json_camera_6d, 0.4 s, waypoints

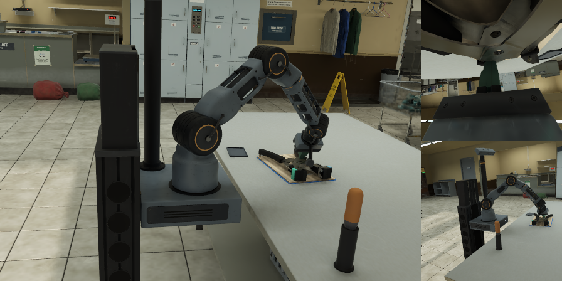R 356 50 1632, -12 54 83, -99 -1 -14, 0. Base. Camera 567, 5 -96 -29
{"arm": {"position": [0.356, 0.050, 1.632], "rotation": [0.070, 0.839, -0.539, -0.990, -0.007, -0.140], "gripper": 0.000}, "base": [0.000, 0.000, 0.000]}

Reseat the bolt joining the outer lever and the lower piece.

{"arm": {"position": [0.356, 0.050, 1.631], "rotation": [0.062, 0.838, -0.541, -0.991, -0.011, -0.130], "gripper": 0.000}, "base": [0.000, 0.000, 0.000]}
